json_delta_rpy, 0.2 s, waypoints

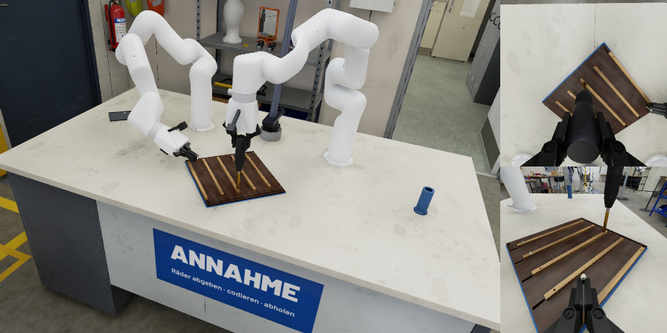R 416 -191 61, 0 91 -41, 100 0 0, 2. L 483 32 212, 1 1 -100, 0 -100 -1, 35. Camera 1533 415 805, -81 -26 -52, -35 93 7

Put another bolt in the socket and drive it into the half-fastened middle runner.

{"right": {"grip": 0.00}, "left": {"position": {"x": -0.9, "y": 0.5, "z": -4.3}, "rotation": {"roll": 0.3, "pitch": 0.5, "yaw": 0.0}, "grip": 0.00}}
